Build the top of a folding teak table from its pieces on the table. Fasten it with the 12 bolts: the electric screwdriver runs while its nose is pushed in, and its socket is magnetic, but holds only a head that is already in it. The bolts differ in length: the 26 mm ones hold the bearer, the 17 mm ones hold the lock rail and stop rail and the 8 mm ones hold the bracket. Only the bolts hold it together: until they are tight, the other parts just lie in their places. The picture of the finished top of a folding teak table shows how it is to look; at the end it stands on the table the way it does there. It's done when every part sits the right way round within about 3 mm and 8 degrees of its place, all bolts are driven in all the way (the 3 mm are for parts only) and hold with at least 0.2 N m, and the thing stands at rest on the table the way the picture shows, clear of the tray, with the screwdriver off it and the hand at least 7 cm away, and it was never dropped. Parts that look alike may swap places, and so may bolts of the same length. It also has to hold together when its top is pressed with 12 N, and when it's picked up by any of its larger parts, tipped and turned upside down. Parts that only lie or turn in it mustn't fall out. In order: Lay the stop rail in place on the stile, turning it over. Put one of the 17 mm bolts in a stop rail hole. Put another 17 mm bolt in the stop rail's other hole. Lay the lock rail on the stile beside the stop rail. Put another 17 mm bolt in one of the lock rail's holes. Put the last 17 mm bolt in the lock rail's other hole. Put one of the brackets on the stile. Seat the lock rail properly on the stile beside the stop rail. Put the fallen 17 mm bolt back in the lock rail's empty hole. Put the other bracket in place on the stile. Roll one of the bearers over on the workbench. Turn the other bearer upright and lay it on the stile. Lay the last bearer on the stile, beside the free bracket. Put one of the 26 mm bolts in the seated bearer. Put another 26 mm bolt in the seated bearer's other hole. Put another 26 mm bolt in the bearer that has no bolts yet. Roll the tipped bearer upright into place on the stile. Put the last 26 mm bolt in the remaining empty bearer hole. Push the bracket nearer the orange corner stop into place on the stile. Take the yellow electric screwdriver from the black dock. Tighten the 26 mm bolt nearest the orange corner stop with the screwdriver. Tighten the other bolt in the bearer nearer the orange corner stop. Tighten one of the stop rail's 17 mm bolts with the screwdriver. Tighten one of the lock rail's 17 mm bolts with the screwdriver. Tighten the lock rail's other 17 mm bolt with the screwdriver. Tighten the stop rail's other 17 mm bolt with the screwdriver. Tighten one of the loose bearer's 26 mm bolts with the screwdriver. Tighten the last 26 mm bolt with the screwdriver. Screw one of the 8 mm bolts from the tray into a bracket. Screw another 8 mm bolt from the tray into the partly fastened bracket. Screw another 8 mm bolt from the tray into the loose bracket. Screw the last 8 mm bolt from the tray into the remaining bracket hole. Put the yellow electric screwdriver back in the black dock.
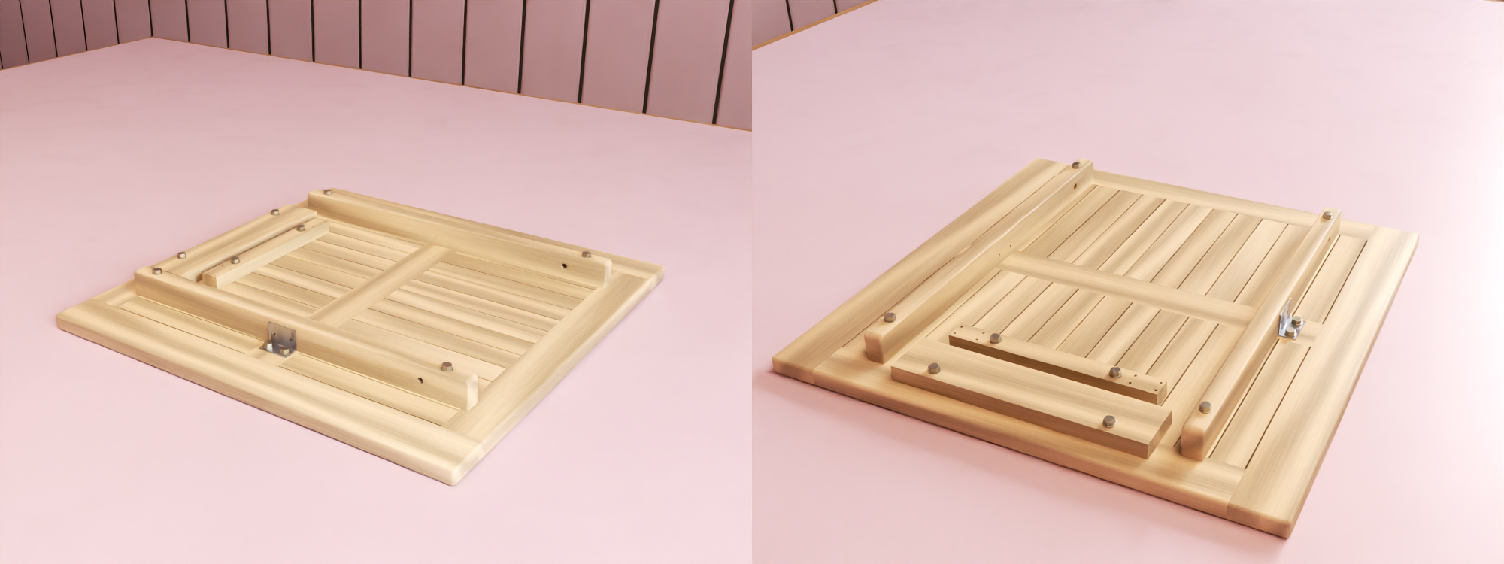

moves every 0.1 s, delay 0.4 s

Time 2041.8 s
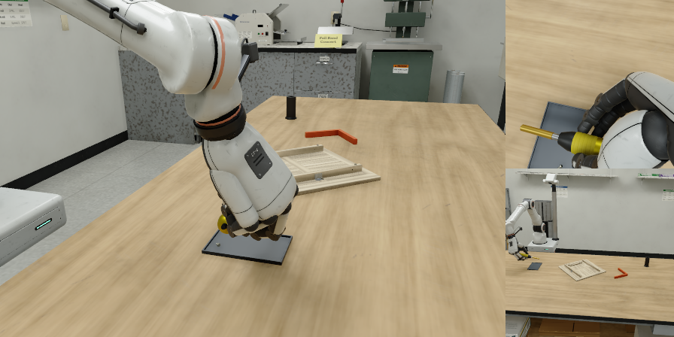C520 R491576405470575559579554470025t522544676i534591678m508588678r485561579l469559572e392479415

R502500495493484496500
R502501494493484496500
R501501494493484496500
R501501494493484497500
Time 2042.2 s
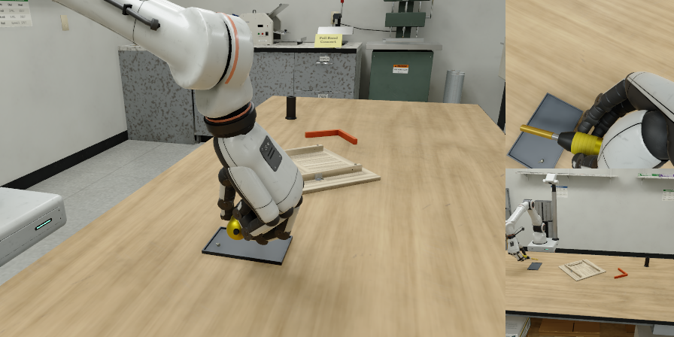C520 R492578402464582544587547483025t522544676i534591678m508588678r485561579l469559572e394480416

R502501494493484497500
R502502494493486497500
R501502495494489497500
R500502497496491498500
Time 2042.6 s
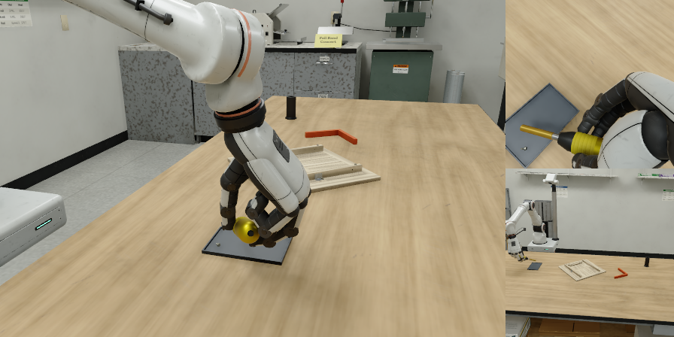C520 R492579398460589522591540503025t522543676i534591678m508588678r485561579l469559572e396481416

R500502498498494499500
hold
R500499499
hold
